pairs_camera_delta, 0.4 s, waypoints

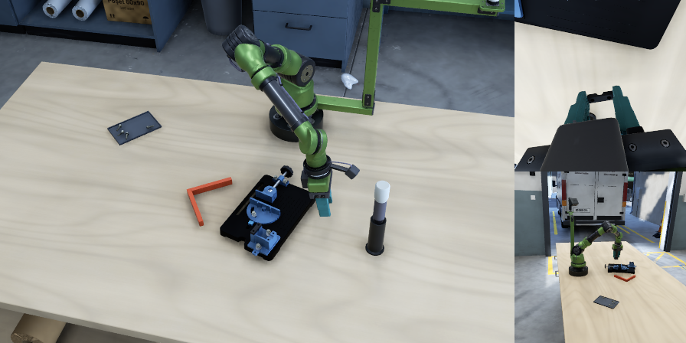R 177 88 1624, 21 73 65, 17 -68 71, 36. Camera 1287, -5 -71 -70

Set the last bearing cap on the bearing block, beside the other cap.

position x=-104 y=+38 z=-41 rotation rx=+0.6 ry=+12.6 rz=+9.7 grip=-36
